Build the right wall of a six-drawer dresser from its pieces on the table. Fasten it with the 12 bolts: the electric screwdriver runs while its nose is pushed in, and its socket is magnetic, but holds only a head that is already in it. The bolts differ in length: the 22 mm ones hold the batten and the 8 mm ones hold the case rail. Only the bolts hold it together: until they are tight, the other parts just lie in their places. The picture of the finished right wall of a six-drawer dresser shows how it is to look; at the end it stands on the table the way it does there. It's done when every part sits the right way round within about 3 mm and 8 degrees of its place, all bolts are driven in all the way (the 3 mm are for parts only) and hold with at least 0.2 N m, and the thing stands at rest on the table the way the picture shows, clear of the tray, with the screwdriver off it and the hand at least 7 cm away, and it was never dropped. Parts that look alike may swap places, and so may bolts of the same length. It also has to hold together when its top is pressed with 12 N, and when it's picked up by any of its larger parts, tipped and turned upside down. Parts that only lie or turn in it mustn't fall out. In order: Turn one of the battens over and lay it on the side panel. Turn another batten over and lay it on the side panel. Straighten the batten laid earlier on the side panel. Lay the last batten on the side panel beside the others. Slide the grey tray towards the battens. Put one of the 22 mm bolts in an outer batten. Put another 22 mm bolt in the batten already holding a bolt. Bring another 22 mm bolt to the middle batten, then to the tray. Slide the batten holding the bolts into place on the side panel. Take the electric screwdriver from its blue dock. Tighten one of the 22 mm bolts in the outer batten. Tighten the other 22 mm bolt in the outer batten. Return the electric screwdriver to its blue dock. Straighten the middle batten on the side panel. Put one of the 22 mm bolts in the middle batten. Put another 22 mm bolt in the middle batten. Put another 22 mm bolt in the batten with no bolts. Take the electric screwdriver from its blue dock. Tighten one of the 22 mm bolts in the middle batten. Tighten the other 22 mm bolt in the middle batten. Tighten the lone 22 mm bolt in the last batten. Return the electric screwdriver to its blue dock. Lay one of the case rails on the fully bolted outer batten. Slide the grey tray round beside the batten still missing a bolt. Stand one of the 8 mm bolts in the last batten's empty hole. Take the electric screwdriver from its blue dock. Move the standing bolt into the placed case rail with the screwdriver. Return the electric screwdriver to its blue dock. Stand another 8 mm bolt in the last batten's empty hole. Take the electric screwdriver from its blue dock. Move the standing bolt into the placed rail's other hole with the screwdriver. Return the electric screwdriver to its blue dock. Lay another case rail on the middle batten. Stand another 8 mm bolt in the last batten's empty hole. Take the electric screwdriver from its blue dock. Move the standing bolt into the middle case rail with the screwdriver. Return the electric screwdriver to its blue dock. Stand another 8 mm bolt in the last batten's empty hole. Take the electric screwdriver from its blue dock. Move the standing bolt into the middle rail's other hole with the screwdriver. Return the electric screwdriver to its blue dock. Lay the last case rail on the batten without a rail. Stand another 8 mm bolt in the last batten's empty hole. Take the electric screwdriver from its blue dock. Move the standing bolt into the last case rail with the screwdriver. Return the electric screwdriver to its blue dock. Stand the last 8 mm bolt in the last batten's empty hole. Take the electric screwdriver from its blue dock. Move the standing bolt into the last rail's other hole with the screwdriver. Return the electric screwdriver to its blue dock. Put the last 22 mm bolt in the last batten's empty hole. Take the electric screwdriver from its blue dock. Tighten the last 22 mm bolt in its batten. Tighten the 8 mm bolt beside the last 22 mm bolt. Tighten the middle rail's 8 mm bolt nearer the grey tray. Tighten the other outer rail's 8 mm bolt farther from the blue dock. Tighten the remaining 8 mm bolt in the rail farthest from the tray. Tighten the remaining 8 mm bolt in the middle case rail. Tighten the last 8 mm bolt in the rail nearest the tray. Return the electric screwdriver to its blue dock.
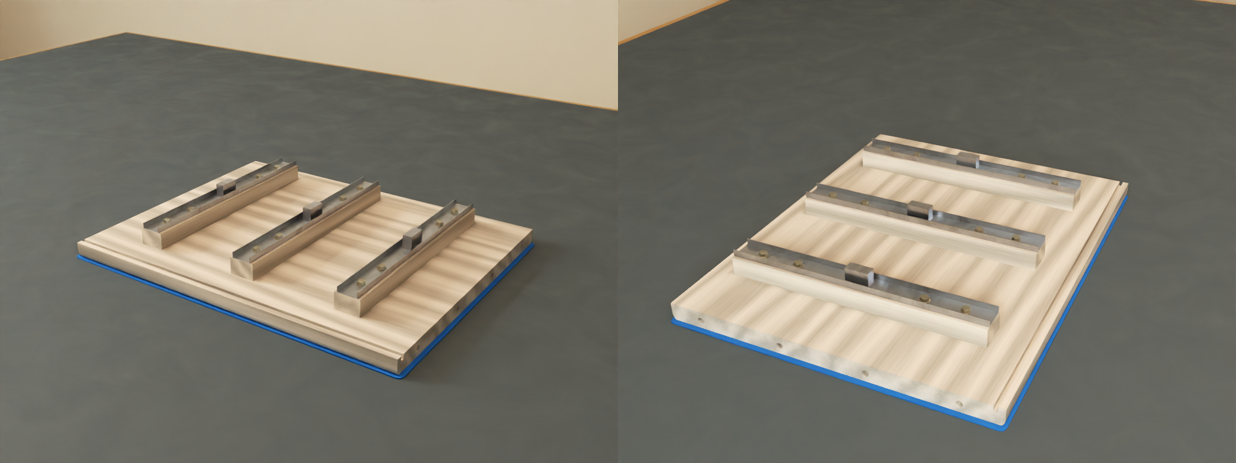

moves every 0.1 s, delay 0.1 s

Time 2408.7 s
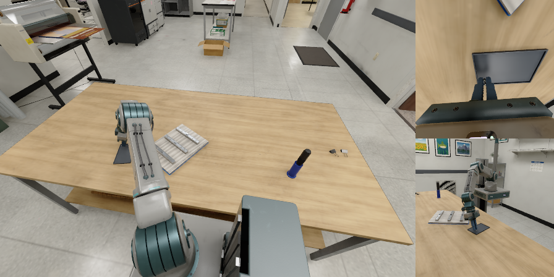C546 R371688416467594498511501401006e437586357 E420547

R523484492514491484500
R531487491518489478500
R536489489520487474500
R537490487520487471500
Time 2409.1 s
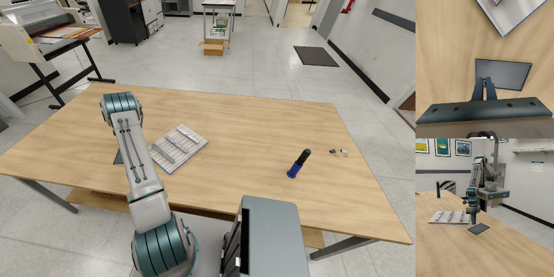C546 R381682412489598515526517405006e428570345 E420547

R538491486519487469500
R537490486518487468500
R537489486517488467500
R536489486516489466500
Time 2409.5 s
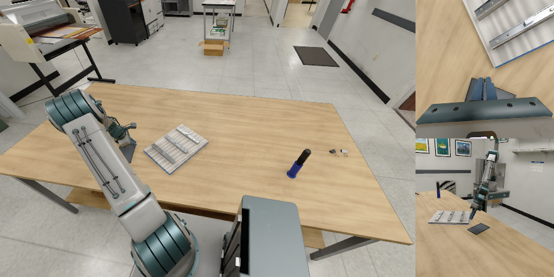C546 R397679407523588541552525418006e409565325 E420547

R536490486515490465500
R534491487514491465500
R530496489512493469500
R524503491509495474500
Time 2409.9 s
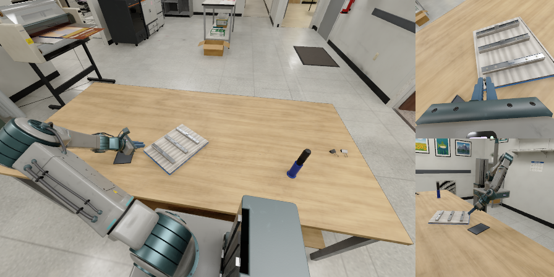C546 R411675402551560561571511430006e390576306 E420547

R516510495506497483500
R509514497504498490500
R504513499
R501511499
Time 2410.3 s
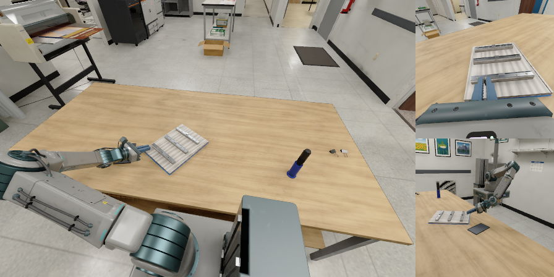C546 R417679400560543568575500434006e384589301 E420547

R500506500
hold
hold
hold
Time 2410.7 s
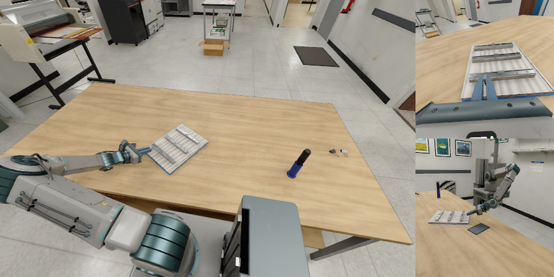C546 R417681400560543568575501434006e384590301 E420547

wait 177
R501500501
R502500502
R503500504
R504500504501500500500
R504500504
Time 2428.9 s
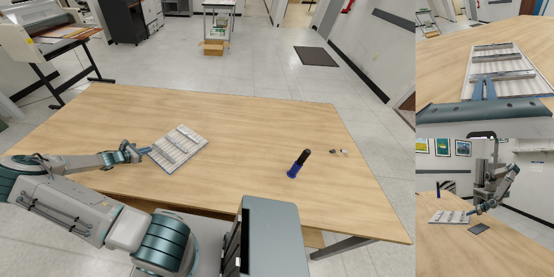C546 R418681401560543568575501434006e384591302 E420547

R504500503
R504499504500500501500
R504499505
R503499505501500501500
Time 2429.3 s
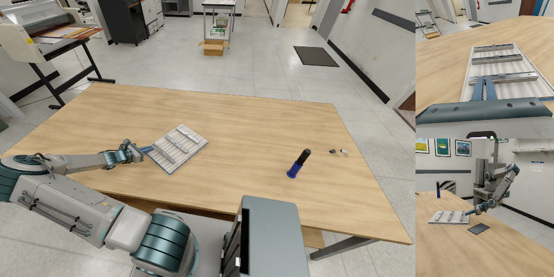C546 R419681403559542568575502434006e384591303 E420547

R503500504
R503501503
R504500504
R504500504501500501500
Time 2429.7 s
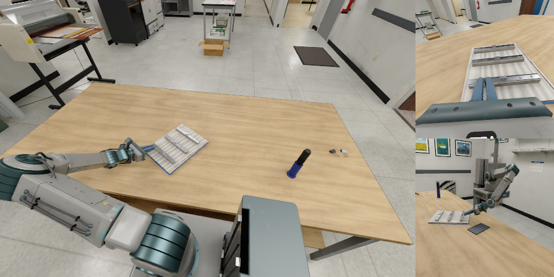C546 R421681404559542569575503434006e384592304 E420547

R504500504
R504501504
R504500504
R503500504
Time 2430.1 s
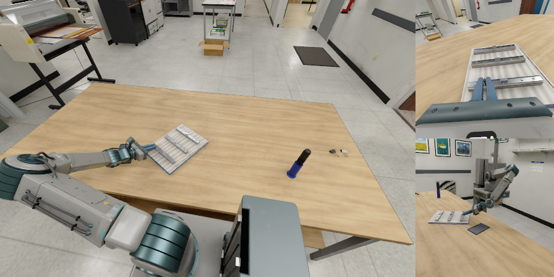C546 R422681406559542569575504434006e384593305 E420547

R503500504501500501500
R503501504
R502502502
R501502500
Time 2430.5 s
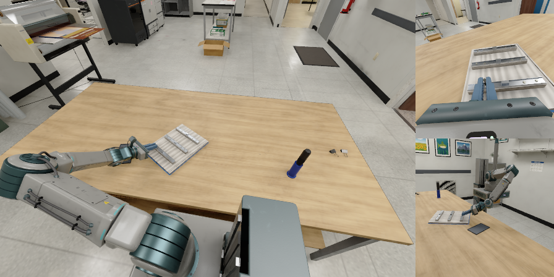C546 R423681407559542569575505434006e384593305 E420547

R500503500
R500503500
R500503500
R500503500
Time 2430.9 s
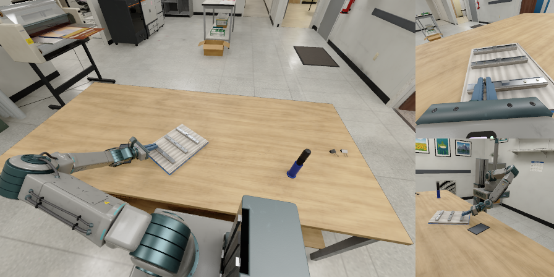C546 R424683408559542569575505434006e384595306 E420547

hold
R500502500
hold
R500502500
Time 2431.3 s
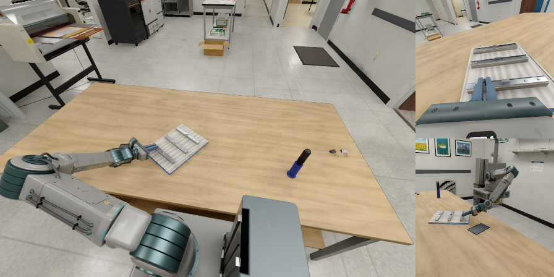C546 R423683408559542569575505434006e384595306 E420547

R501502500
R501503500
R500500500
hold
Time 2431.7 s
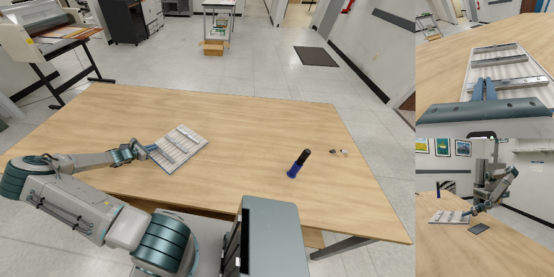C546 R424684408559541570575505434006e384596306 E420547

hold
hold
hold
hold
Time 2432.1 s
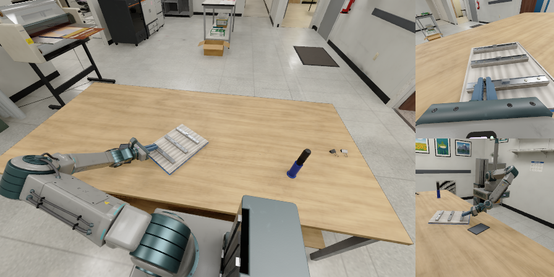C546 R423684408559542569575505434006e384596306 E420547

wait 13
R501499500
hold
hold
hold
R500501499
R500502499
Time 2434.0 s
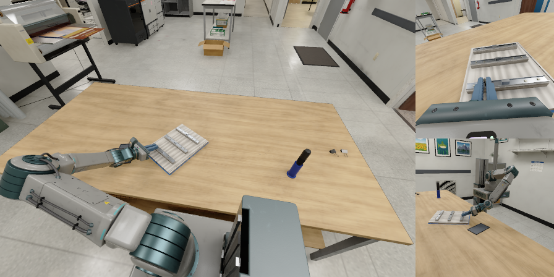C546 R424683408559542569575505434006e384595306 E420547

hold
R500502500
R500502500
R500503500
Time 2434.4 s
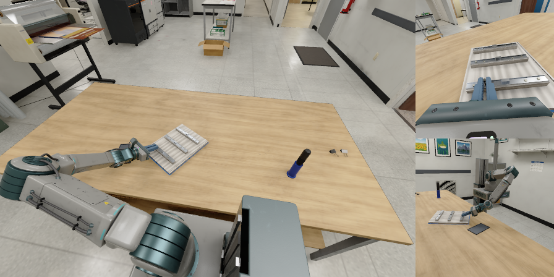C546 R424684408559542570575505434006e384596306 E420547

hold
R500501500
R500501500
hold
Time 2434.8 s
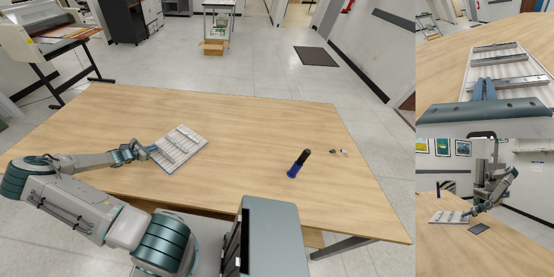C546 R424685408559542569575505434006e384597306 E420547

hold
hold
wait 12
R500500500500500500515
R500500500500500500508
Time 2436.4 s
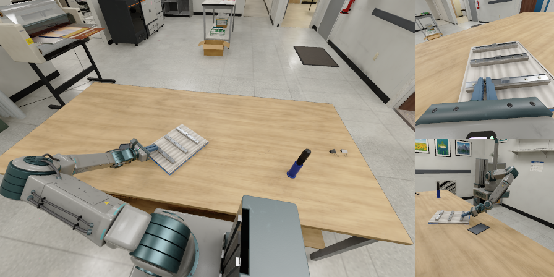C546 R424685408559542569575505434021e384597306 E420547

hold
hold
hold
hold
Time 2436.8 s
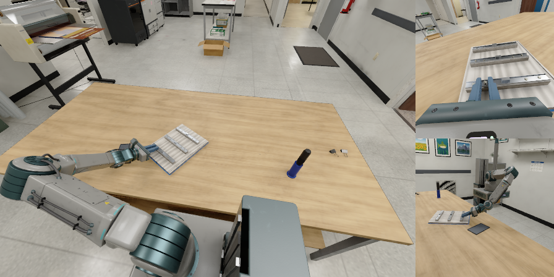C546 R424685408559542569575505434014e384597306 E420547

hold
hold
hold
hold
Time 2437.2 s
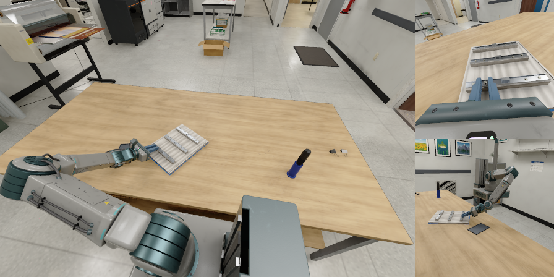C546 R424685408559542569575505434014e384597306 E420547

hold
hold
hold
hold
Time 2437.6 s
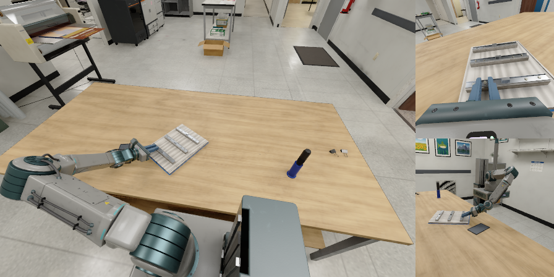C546 R424685408559542569575505434014e384597306 E420547

hold
hold
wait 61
R500499499
R498496498
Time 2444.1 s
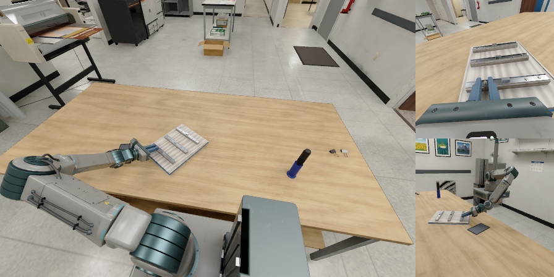C546 R424685408559542569575505434014e384597306 E420547

R497492497
R497487496
R502483495499501501500
R508479496499503502500
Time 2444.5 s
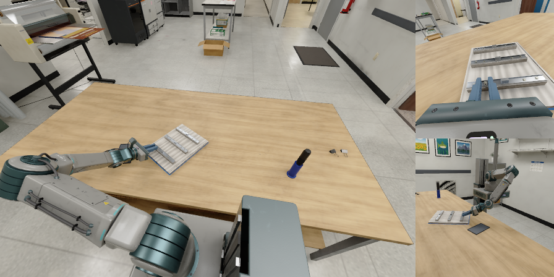C546 R423681406559542569575505434014e384592304 E420547

R521480495498506504500
R534482493497509505500
R546484490496511507500
R552485489495513508540
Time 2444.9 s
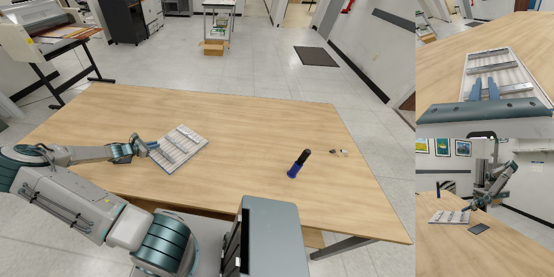C546 R430674404561547564569507428014e388583306 E420547

R555485489496514509540
R555486489497514509531
R554487489497513509500
R554487488497514509500
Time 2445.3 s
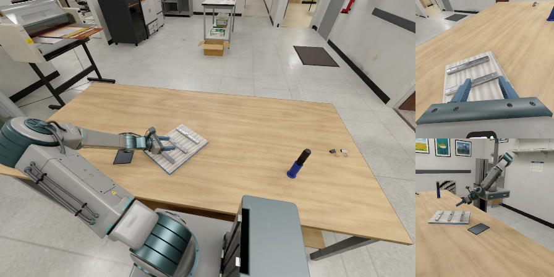C546 R455668399566559548552510415062e402566316 E420547

R554487489498514509500
R553488490499514509500
R553488490499513509500
R554487489500514509500
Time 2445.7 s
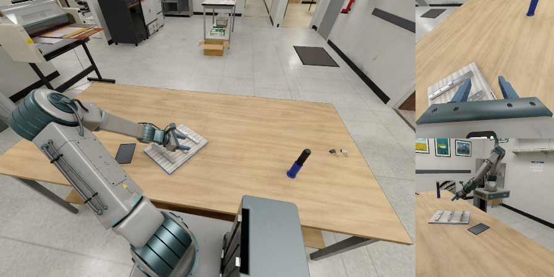C546 R476663395565568533533514407062e418554324 E420547

R554486489500514510500
R554487489500514510500
R554489489500513510500
R554489489501513510500
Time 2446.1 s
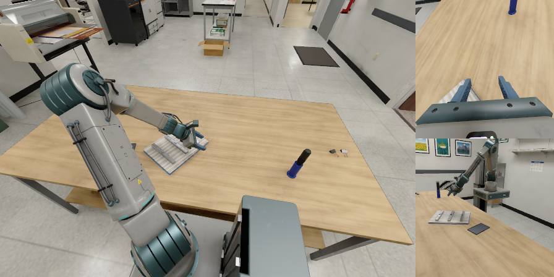C546 R495658391561576522515516403062e434546328 E420547

R553489489501513510500
R553488489501514510500
R553489488501514511500
R553488488502514511500
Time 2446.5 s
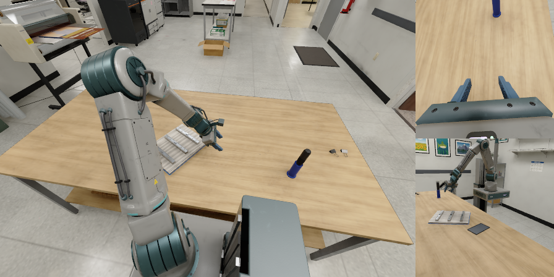C546 R519653386552585511492518402062e463537329 E420547

R553488488502513511500
R553487490502513511500
R552488491502514512500
R551490490502514513500
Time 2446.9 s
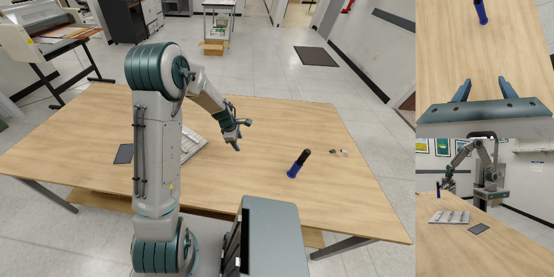C546 R541648382539592505470517406062e483535325 E420547

R550491489502514513500
R551490489501514513500
R552489490501514514500
R552489490501514515500
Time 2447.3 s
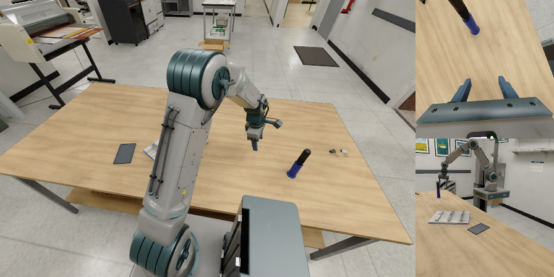C546 R558645379524597501452513413062e497538324 E420547

R551489490501513514500
R548490490501511512500
R545492490501508508500
R544495490501506505500
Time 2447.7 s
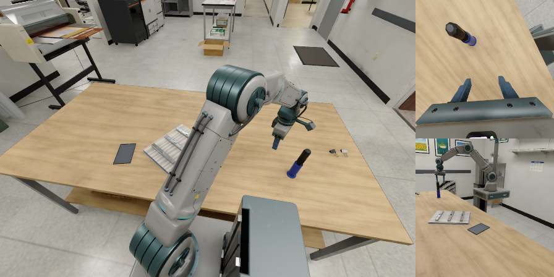C546 R581640375503600499434502424062e518549324 E420547

R542497491500503503500
R541499492
R539500492
R536500492
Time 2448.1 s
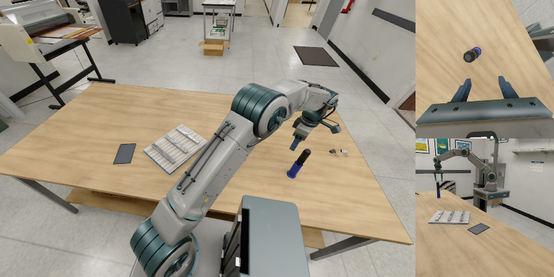C546 R596638372499600499432499427062e528556324 E420547

R529500493
R520500495
R511500498
hold
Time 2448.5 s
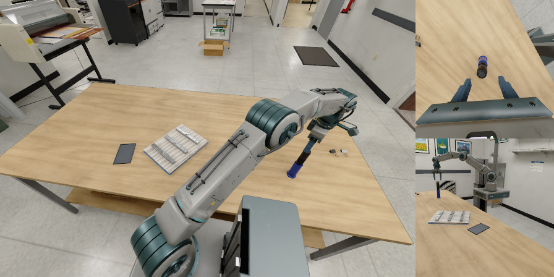C546 R608638369499600499432499427062e536565324 E420547

hold
hold
hold
hold
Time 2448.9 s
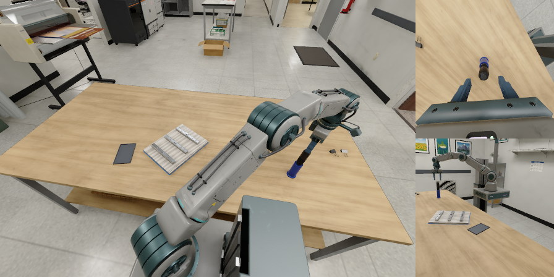C546 R610638369500600499432499427062e537566324 E420547

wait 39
R500501500500502500500
R501503500500506500500
R501507500501511500500
R501511500501517499500
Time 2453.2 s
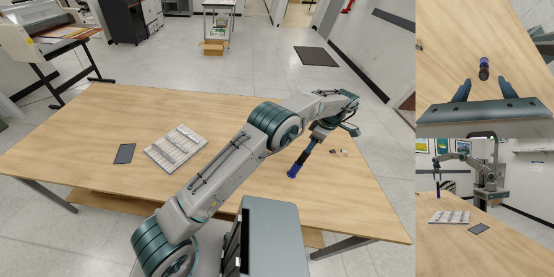C546 R610640369500600500426500433062e537567324 E420547

R501517500500520499500
R501523500500518500500
R501530500500512500500
R500533499500506500500
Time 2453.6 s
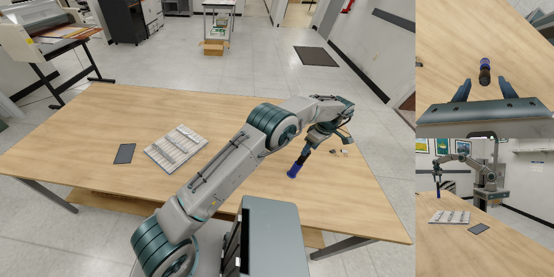C546 R610649369500600500412500452062e537569326 E420547

R499533500
R500531500
R500527500
R500520499
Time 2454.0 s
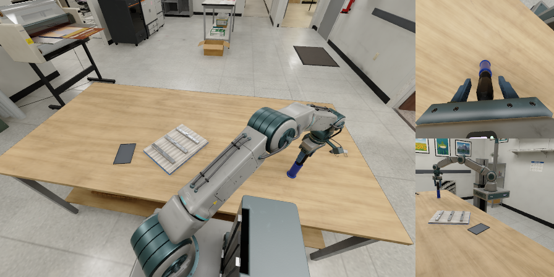C546 R610661369500600500412500453062e539574328 E420547

R500511500
R501504500
hold
R500500500
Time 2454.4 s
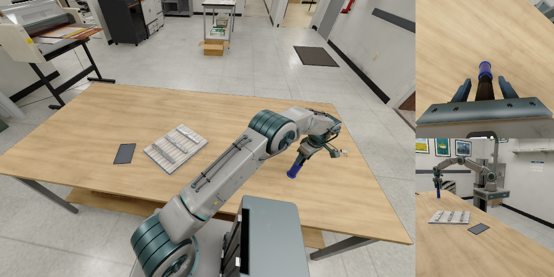C546 R610664369500600500412500453062e539575328 E420547

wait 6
R500500500500500500460
R500500500500500500460
R500500500500500500460
R501500500500500500490
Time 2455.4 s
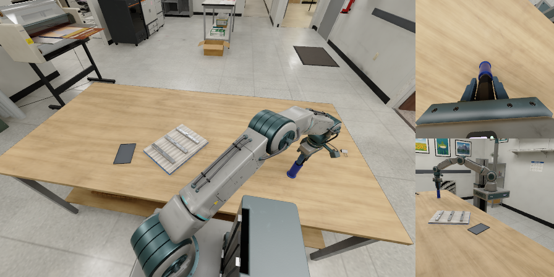C546 R610664369500600500412500453029e540575328 E420547

R501500501500500500490
R501500501501500499490
hold
hold
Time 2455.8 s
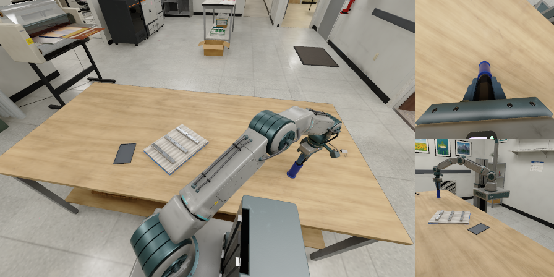C546 R610664369500600500412499453029e540575328 E420547

R501500501500500500500
hold
hold
hold
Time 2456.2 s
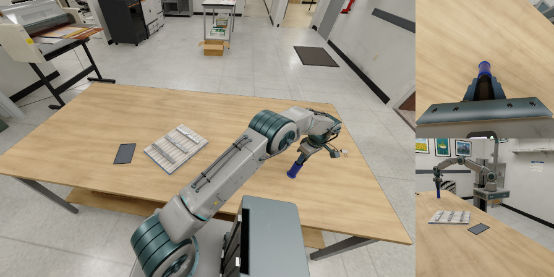C546 R610664369500600500412499453029e540575328 E420547

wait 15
R502497501
R502493501
R502485501
R502477501
R500472500
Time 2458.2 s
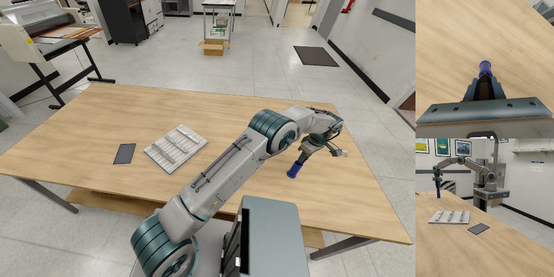C546 R611660369500600500412500453029e539574327 E420547

R500469500
R499465500
R500461499
R500457499
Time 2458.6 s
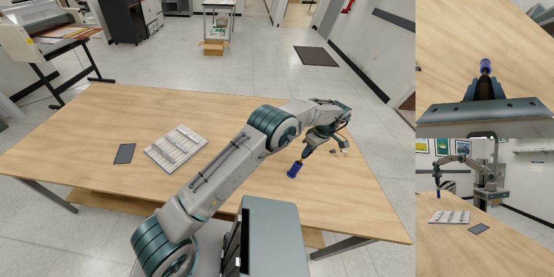C546 R610646369500600500412500453029e537569325 E420547

R500455500
R495458502
R490465503
R479475506
